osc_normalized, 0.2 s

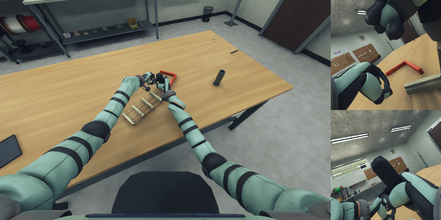R 627 62 152, 48 87 -10, 84 -43 34, 0, tips 11 37 99, 18 34 102, 3 25 97. L 717 78 55, 32 -38 -87, -87 25 -43, 0, tips 15 -35 90, 16 -44 91, 5 -36 58. Base. Head 0 48. Camera 146 1 579, 55 0 -83, 0 -100 0

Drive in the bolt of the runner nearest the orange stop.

[-0.015, 0.009, 0.023, -0.004, -0.011, 0.006, 1.00, 0.000, 0.000, 0.000, -0.003, -0.006, -0.006, 0.000, 0.000, 0.000, 0.000, 0.000, 0.000, 0.000, 0.000, 0.000, 1.00, 0.000, 0.000, 0.000, 0.000, 0.000, 0.000, 0.000, 0.000, 0.000, 0.000, 0.000, 0.000, 0.000, 0.000]
